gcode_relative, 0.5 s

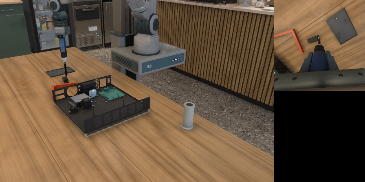R -119 -421 937, -1 -1 -100, -89 46 0, 32. Base. Camera 1146 -868 1304, -72 54 -43, 59 81 0

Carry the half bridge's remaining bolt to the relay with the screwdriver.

G91 G1 X-2.1 Y-3.7 Z-5.9 A0.0 B0.0 C0.0 S0.4
